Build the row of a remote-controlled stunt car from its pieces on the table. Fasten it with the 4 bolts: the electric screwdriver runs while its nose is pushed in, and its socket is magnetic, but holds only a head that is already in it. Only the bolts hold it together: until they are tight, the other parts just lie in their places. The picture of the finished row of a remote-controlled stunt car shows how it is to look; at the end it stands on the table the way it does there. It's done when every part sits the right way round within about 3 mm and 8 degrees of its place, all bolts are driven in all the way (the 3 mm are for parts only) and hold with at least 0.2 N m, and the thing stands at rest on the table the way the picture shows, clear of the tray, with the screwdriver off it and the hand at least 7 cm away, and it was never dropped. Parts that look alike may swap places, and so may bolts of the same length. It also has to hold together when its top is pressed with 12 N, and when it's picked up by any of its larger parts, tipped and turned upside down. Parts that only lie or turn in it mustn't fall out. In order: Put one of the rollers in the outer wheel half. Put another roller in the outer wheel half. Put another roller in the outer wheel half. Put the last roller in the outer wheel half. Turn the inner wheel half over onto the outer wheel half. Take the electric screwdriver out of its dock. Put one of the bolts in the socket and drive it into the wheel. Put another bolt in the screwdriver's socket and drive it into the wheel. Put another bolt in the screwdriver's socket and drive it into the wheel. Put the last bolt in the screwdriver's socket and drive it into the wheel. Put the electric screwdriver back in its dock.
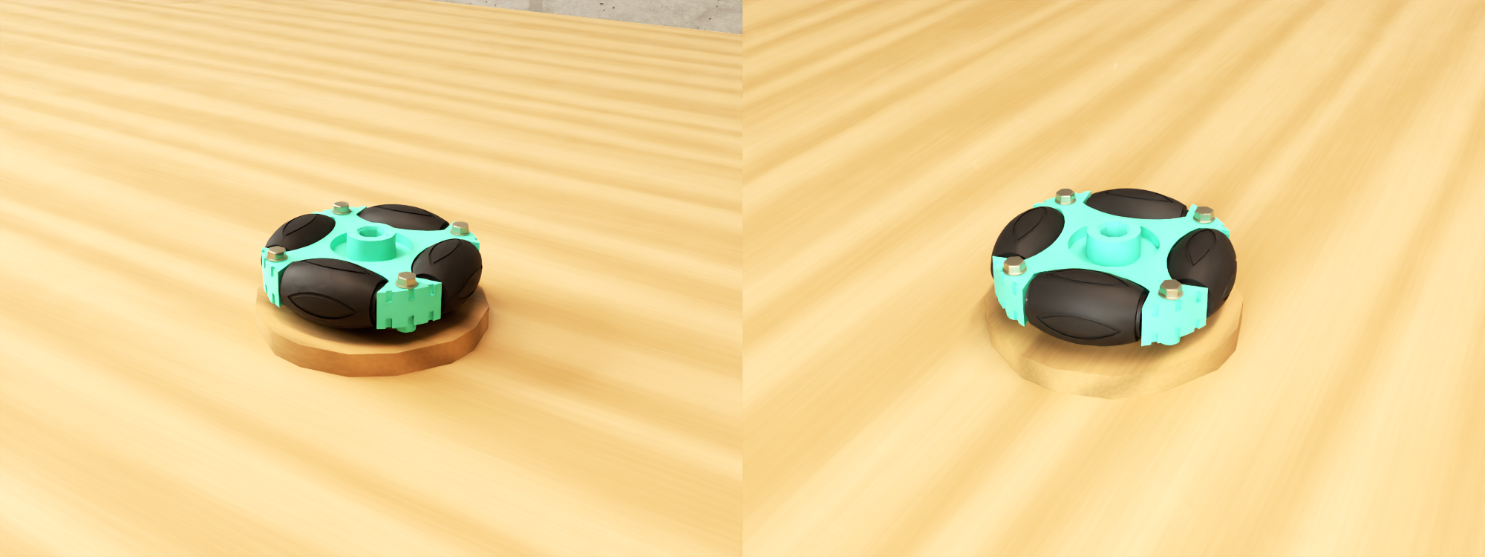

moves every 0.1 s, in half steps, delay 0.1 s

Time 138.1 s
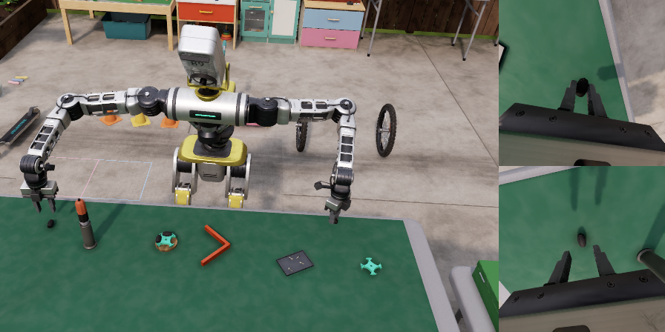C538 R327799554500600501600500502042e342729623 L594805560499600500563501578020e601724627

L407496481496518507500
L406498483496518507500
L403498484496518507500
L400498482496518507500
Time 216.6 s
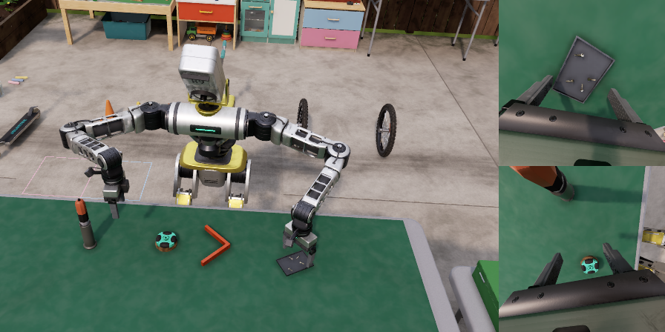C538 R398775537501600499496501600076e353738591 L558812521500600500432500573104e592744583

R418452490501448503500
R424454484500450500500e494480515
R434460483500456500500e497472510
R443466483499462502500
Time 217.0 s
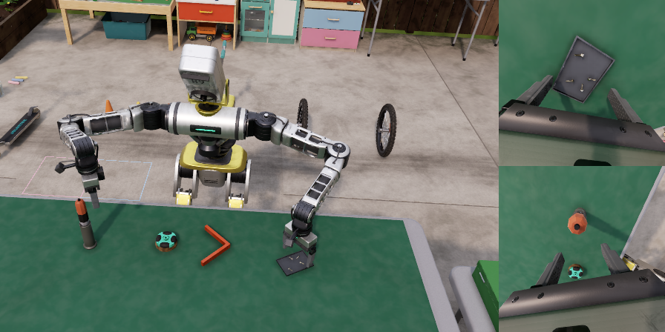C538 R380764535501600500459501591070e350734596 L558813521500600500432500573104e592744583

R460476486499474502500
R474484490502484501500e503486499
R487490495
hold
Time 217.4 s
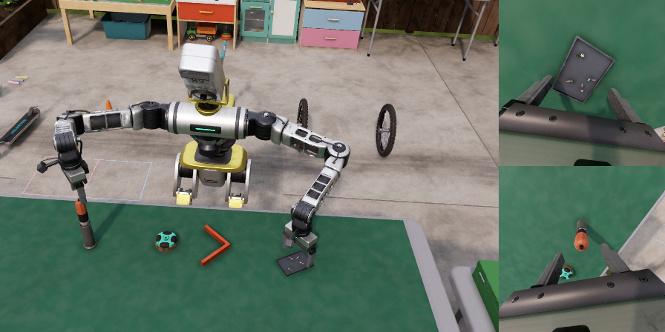C538 R370758532500600500440500580070e350730596 L558813521500600500432500573104e592744583

hold
hold
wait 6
R500504500498498499500
R502514501498494499500
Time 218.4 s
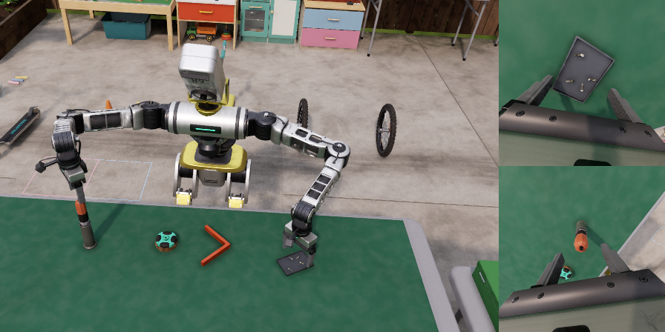C538 R370758532500600500440500580070e350730596 L558812521500600500432500573104e592744583

R502530501500490500500
R500546500500488500500
R498556499500490500500
R498558499
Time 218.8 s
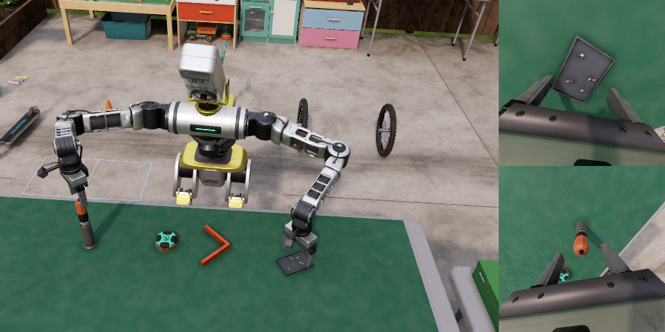C538 R370764532500600499435501576070e349732598 L558812521500600500432500573104e592744583

R498552499500498500500
R498542499
R501532498
R501524498
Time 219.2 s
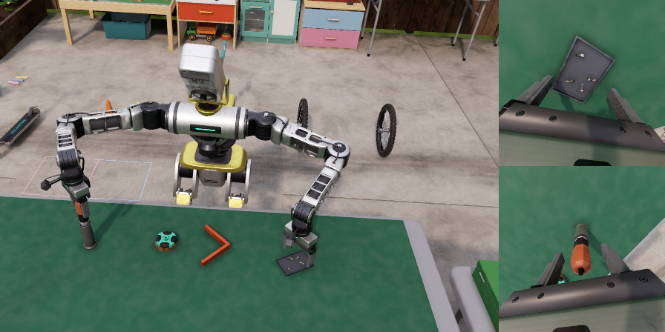C538 R370776532500600500433501574070e348736599 L558812521500600500432500573104e592744583

R500516500
hold
hold
hold
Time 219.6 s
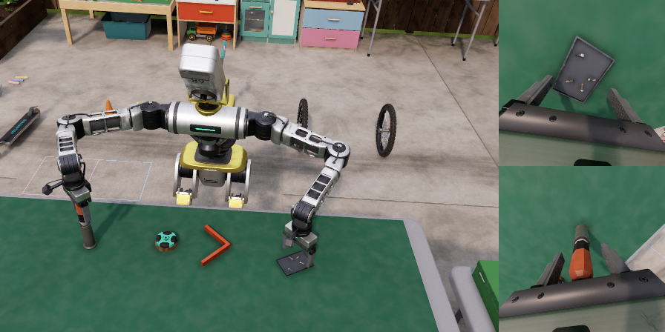C538 R370779532500600500433501574070e348737600 L558812521500600500432500573104e592744583

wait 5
R500500500500500500460
R500500500500500500460
R500500500500500500460
R500500500500500500469
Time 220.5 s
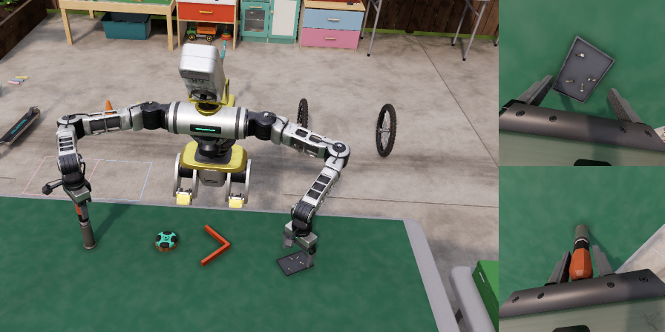C538 R370779532500600499433501574031e348737600 L558812521500600500432500573104e592744583

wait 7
R500496500
R502488501
R502472501
R502456501
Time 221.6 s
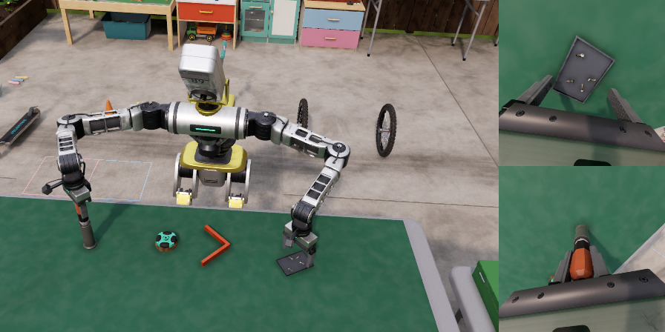C538 R370779532501600500433501574031e348737600 L558812521500600500432500573104e592744583

R502446501
R500438500
R499432497
R498428496e511466485
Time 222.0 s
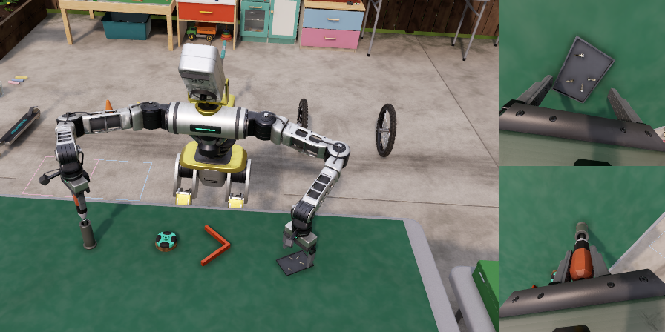C538 R370768532501600499433501574031e349734598 L558812521500600500432500573104e592744583

R499428495e513456489
R500428496e514452492
R503430499e515450495
R511436502499498502500e514450496
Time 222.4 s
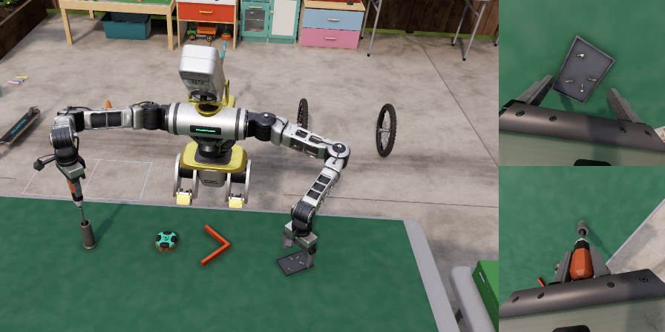C538 R370752531501600500433501574031e352725595 L558813521500600500432500573104e592744583

R530452501500492500500e516456496
R552470498500486500500e520458493
R572488491500482500500e526458487
R589500486500478500500
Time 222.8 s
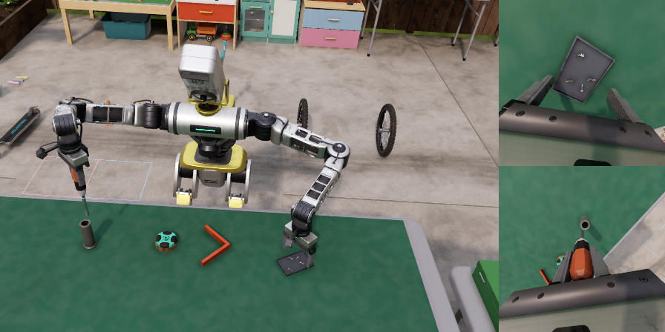C538 R376741531500600499429501570031e355715594 L558813521500600500432500573104e592744583

R598508487500476500500e531478470
R599512488500476500500
R596508490500476500500
R593508491500476500500
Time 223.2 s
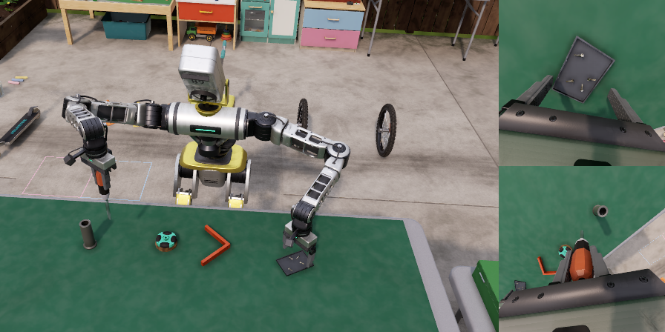C538 R397743528500600500417500556031e362709587 L558812521500600500432500573104e592744583

R590506492498476499500
R589504494500476500500e545488466
R591502490500476500500
R594504485500476500500
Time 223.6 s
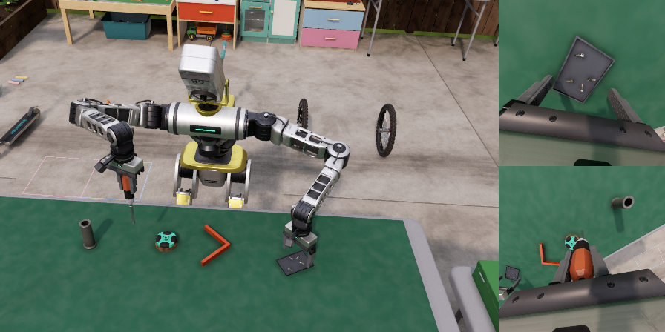C538 R417745525500600500408500540031e372707579 L558812521500600500432500573104e592744583

R592504484501476498500
R589504486501476498500e565492468
R586504487498476499500
R579508490498478499500
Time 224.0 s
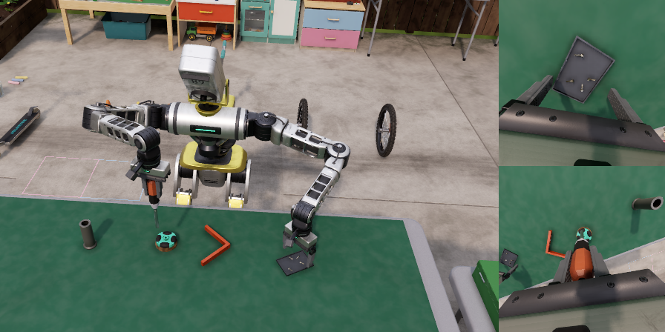C538 R438746522500600500403500522031e386706570 L558812521500600500432500573104e592744583

R561516494500484500500
R537522496500490500500
R516520500
R503516502
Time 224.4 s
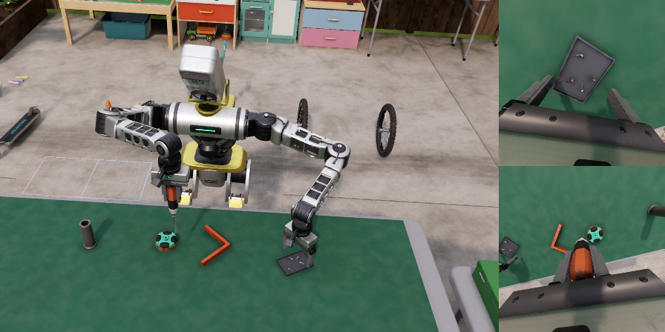C538 R451750520500600500400500510031e396707565 L558813521500600500432500573104e592744583

hold
R498500499
hold
hold
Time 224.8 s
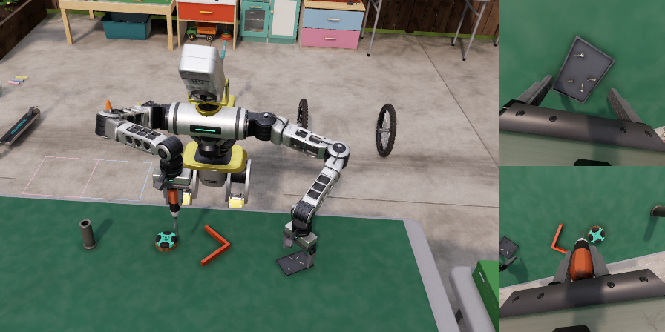C538 R452752520500600500400500509031e396708565 L558812521500600500432500573104e592744583

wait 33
L500498500500502500495
L501496498500508500500
L504494498500518500485
L505494496500534500500
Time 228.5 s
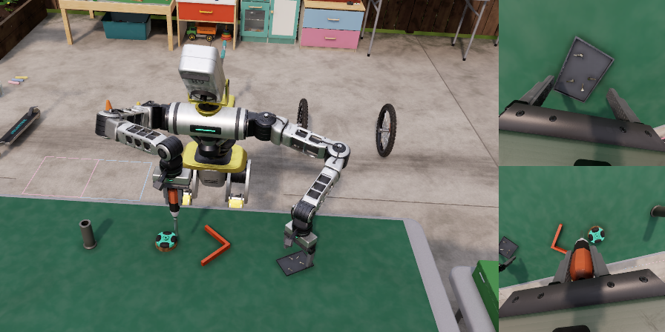C538 R452752520500600500400500509031e396708565 L559812521500600500436500577085e592744583

L508494493500550500475
L512494491500564500500
L515494490500574500475
L515496490500580500500
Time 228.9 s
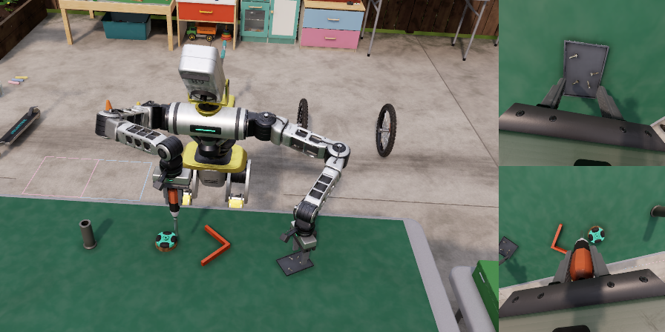C538 R452752520500600500400500509031e396708565 L561810519500600500480500598033e592744583

L514498492500578500483
L514500492500570500500
L511500493500556500493
L507498495500540500500
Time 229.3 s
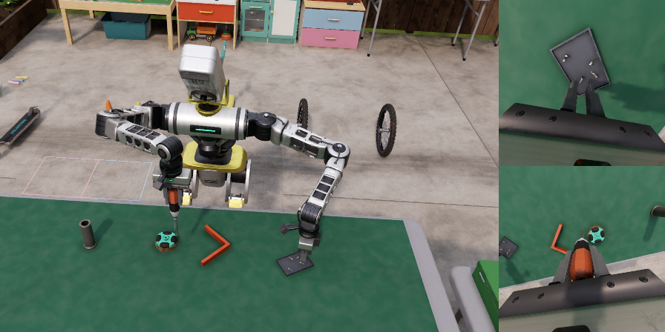C538 R452752520500600500400500509031e396708565 L564810517500600500527500596008e592744582

L504498498500524500500
L501498498500510500500
hold
hold
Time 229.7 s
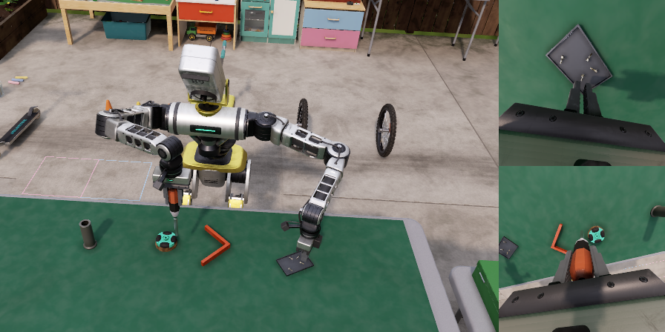C538 R452752520500600500400500509031e396708565 L565810516500600500542500591008e592744582

L500500500
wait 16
L500502500
L500508500
L500516500
L499524502
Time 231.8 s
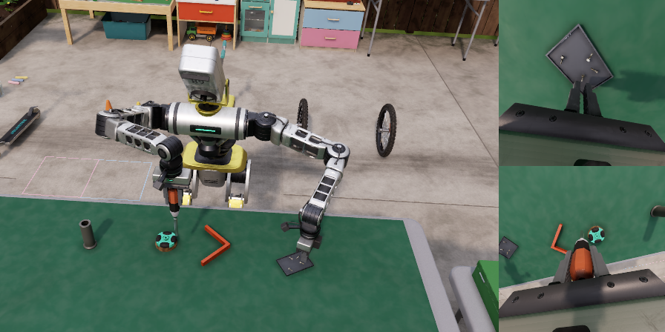C538 R452752520500600500400500509031e396708565 L564811516500600500542500591008e592744582

L499526502e498500496
L500522500
L502518501
L501514503
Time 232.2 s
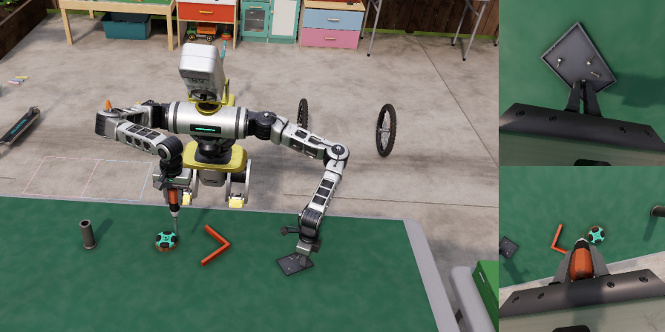C538 R452752520500600500400500509031e396707564 L564816516500600500542500591008e591745581

L500508500
hold
L500502500
hold
hold
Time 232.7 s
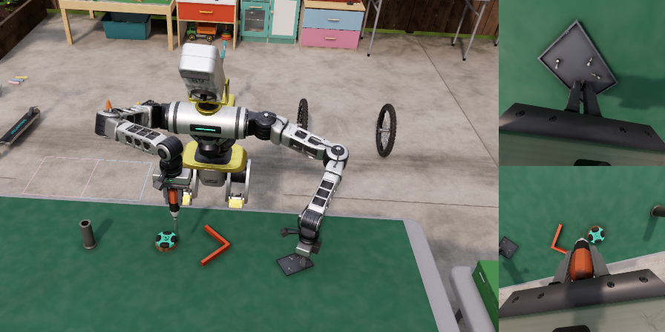C538 R452752520500600500400500509031e396707564 L564818516500600500542500591008e591746581

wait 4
L500502500500500500503
L500502500500500500503
L500502500500500500496
hold
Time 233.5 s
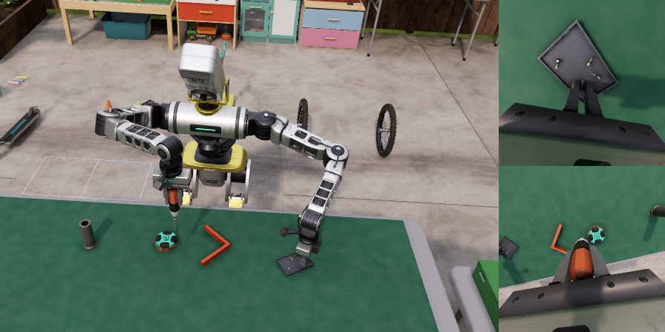C538 R452752520500600500400500509031e396707564 L564818516500600500542500591004e591746581

hold
L499502502
L496502502
L496504502
hold
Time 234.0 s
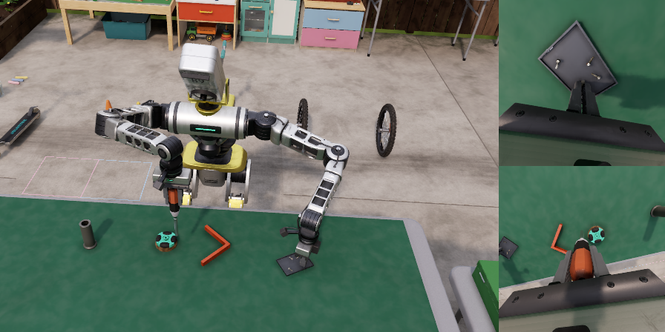C538 R452752520500600500400500509031e396707564 L564818516501600500542500591004e591746581

L498506503500500500497
hold
hold
hold
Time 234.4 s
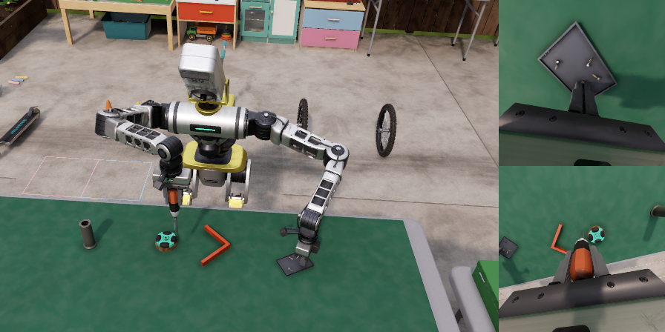C538 R452752520500600500400500509031e396707564 L564818517501600500542500591002e591745581

hold
L499506502502500501504
hold
L499506502500500500500
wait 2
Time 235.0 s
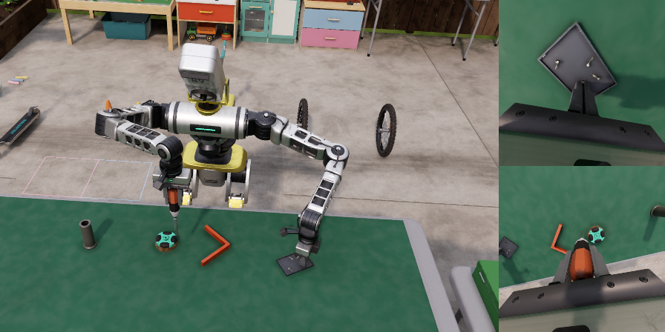C538 R452752520500600500400500509031e396707564 L564818517501600500542500591002e591746581

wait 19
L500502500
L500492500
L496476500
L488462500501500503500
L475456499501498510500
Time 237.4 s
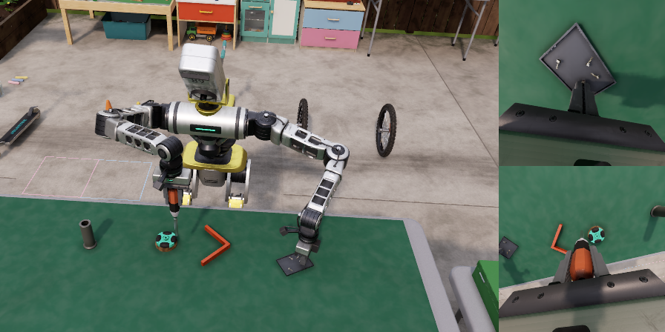C538 R452752520500600500400500509031e396707564 L564815517500600500542500591002e591745582

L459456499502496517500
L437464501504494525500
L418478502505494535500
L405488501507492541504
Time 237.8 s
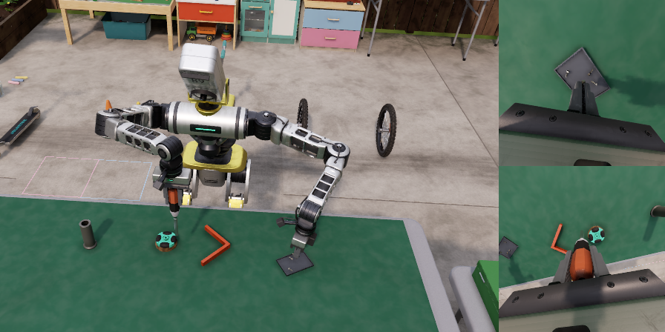C538 R452752520500600500400500509031e396707564 L555806517488599501539503592002e591744581

L394492499507490543500
L388492498509490544500e486512480
L389494501509492544500
L392494503509492544500
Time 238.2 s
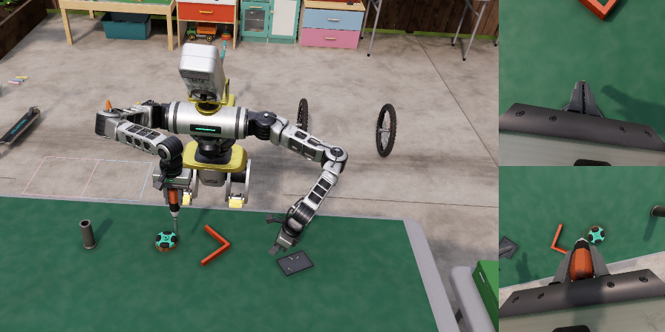C538 R452752520500600500400500509031e396707564 L532804517457590506531509595002e589746578

L395494502509492544500
L395490502509492544500
L395486506512494544500
L395486506512494544500e475536479
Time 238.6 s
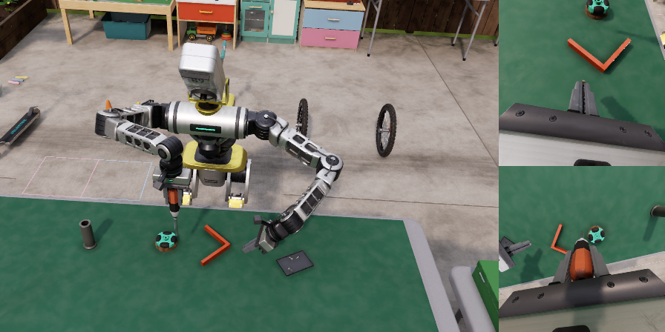C538 R452752520500600500400500509031e396707564 L508803518430570509522510597002e585753574

L400490502512494544500
L403490497512496544500
L404488495512496544500
L403488497512496539500
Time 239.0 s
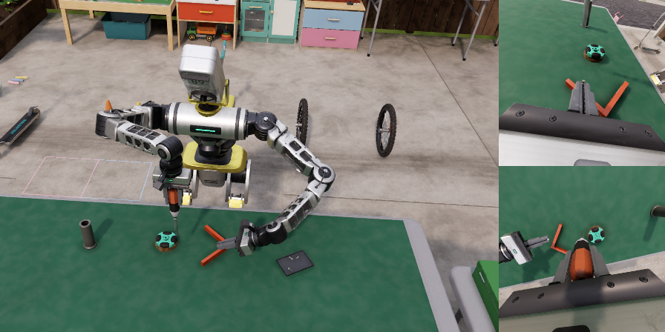C538 R452752520500600500400500509031e396708565 L485800519410542512516506599002e577763569

L406490499512496532500
L414494501507498525500
L426496504503500515500
L440496505502498508500
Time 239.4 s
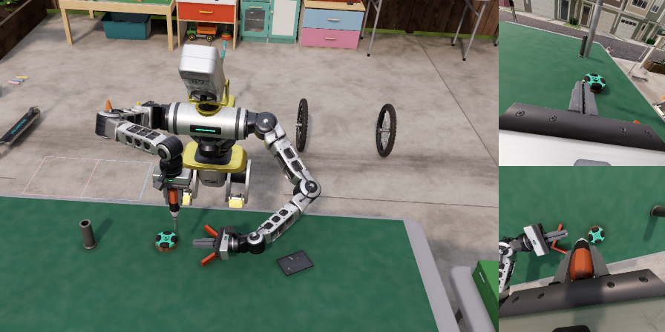C538 R452752520500600500400500509031e396708565 L464798519402518513513501599002e565774565

L452498507e475502488
L465500505
L476498502
L487500502
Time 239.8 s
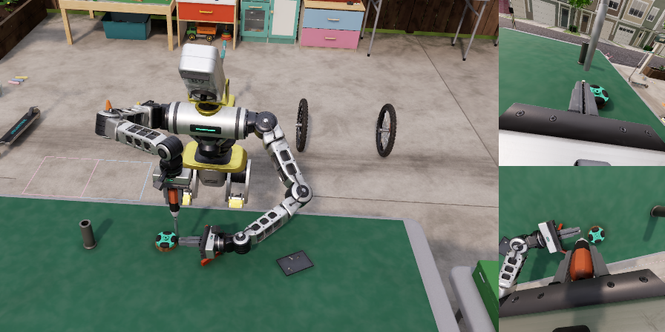C538 R452752520500600500400500509031e396708564 L453797520402514512512500599002e558776563

hold
L500500500
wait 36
L500498500
L500494500
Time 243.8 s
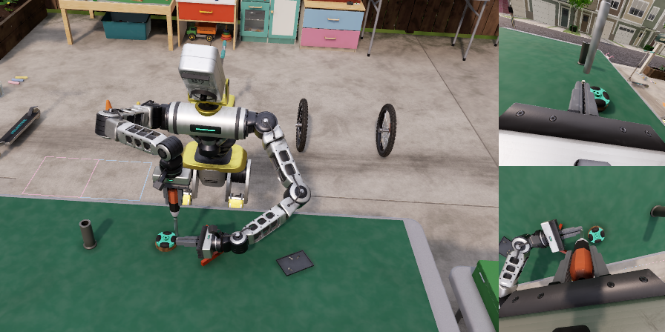C538 R452752520500600500400500509031e396708564 L451797520402514512512500599002e557776562

L500488500
L500484500
L500484500
L499484502
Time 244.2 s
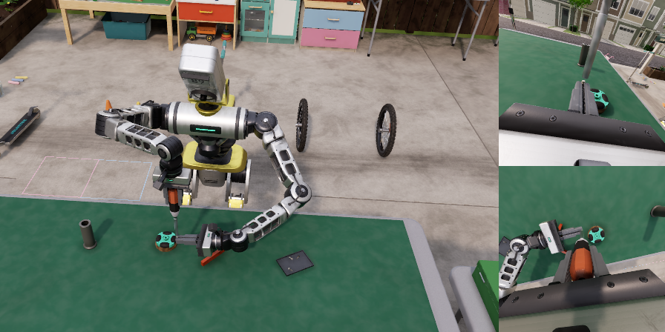C538 R452752520500600500400500509031e396708564 L451795520402514512512501599002e558775562

L497486501
L498488499
L500486500
L500486500
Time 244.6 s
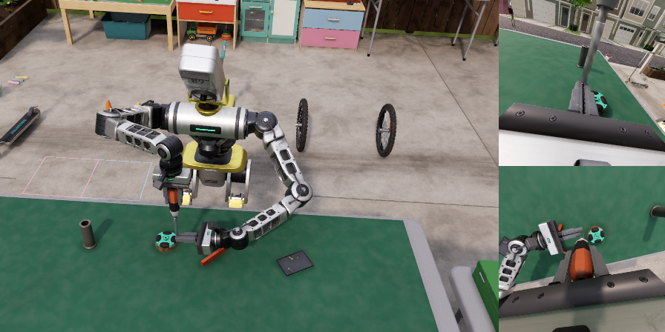C538 R452751520500600500400500509031e396707565 L451793520402515512512500599002e559774561

L498488499
L498490499
L500492500501500503504
L500498500
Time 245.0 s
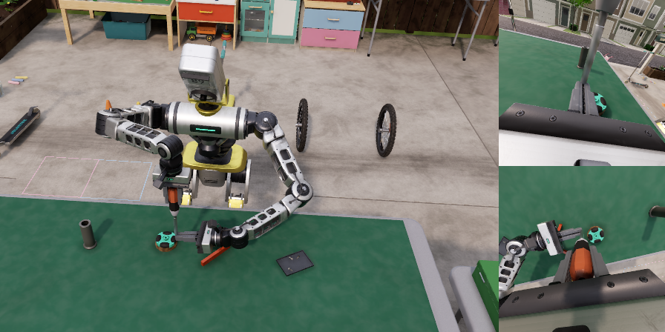C538 R452751520500600500400500509031e396707565 L451791520402515512512500599002e559773561

L498504499
L497508501
L499508502
hold
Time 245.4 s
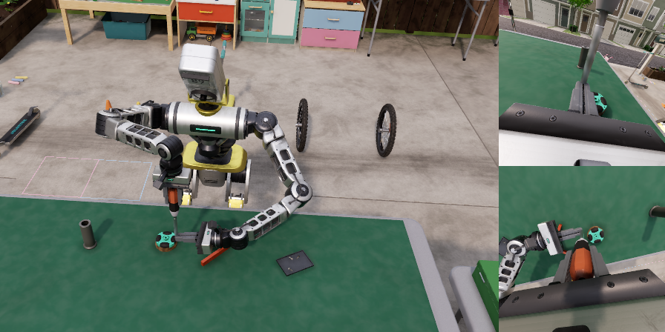C538 R452752520500600500400500509031e396707565 L451792520402514512512500599001e558774561

hold
L500502500
hold
L500504500500500500540
L500502500500500500540
L500502500500500500540
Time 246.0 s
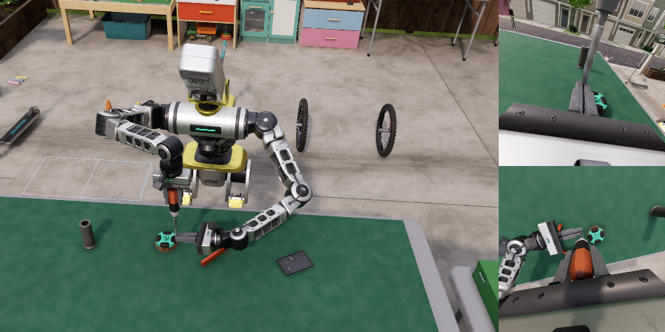C538 R452752520500600500400500509031e396708564 L451793520402514512512500599003e558775561

L499500502500500500516
hold
hold
hold
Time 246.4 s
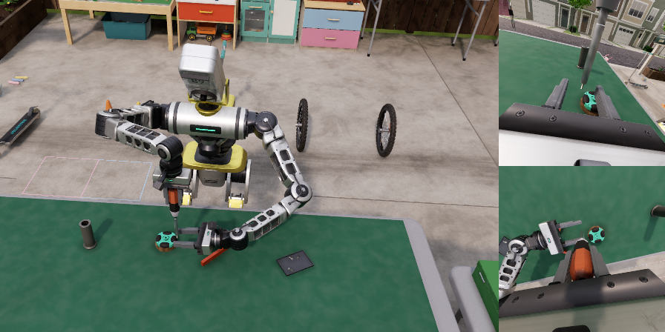C538 R452752520500600500400500509031e396708564 L451793521402514512512500599050e558775561

hold
hold
hold
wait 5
L503500499498500499509
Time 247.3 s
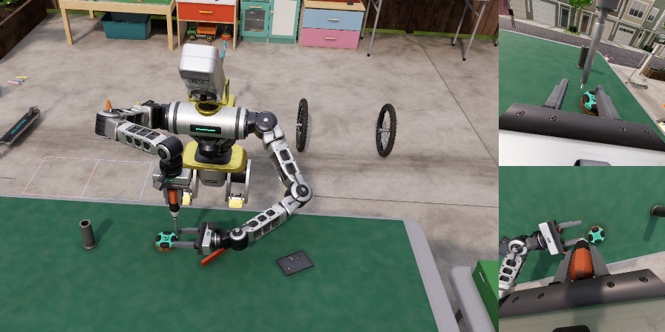C538 R452752520500600500400500509031e396708564 L451793520402514512512500599050e558775561

L510502499
L516504500500500500519
R498500503 L519512504502500497500
R492504507 L515518511500498493509
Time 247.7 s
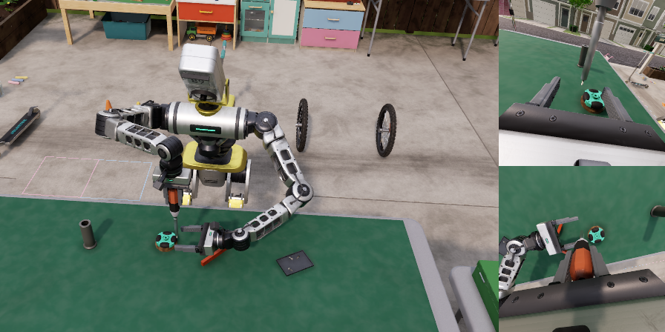C538 R452752520500600500400500509031e396708564 L453794520402514512512501599078e559775562

R479510513 L496524523499496486500
R467516518 L479530532501492482507
R459520520 L470528536500490479500
R455520522 L466526538500490477509
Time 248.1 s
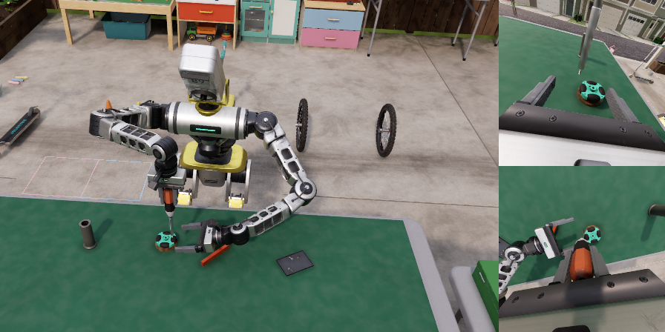C538 R446755523500600500400500509031e390709566 L452800526404525507507499600094e563773563

R454518524 L465528537500490477500
R457518523 L465530537498490480500
R463520520 L464528530497492485500
R470524515 L467528521500494488500
